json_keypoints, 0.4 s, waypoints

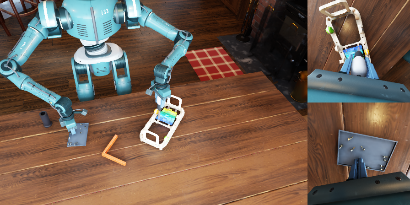R 440 -209 16, 0 0 -100, 97 22 0, 2. L 480 259 160, 0 0 -100, -95 -31 0, 34. Base. Camera 1309 -23 1074, -66 20 -72, 26 96 2
{"right": {"points": [439.6, -208.9, 136.2, 429.3, -211.2, 16.2, 450.4, -206.3, 16.2]}, "left": {"points": [479.7, 258.4, 280.3, 453.8, 250.1, 160.3, 505.4, 267.0, 160.3]}, "base": [0.0, 0.0, 0.000]}

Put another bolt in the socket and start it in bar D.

{"right": {"points": [441.0, -208.6, 146.5, 431.1, -210.8, 26.5, 451.0, -206.2, 26.6]}, "left": {"points": [479.6, 258.6, 274.3, 470.1, 255.7, 154.3, 489.1, 262.0, 154.3]}, "base": [-0.1, -0.2, 0.000]}
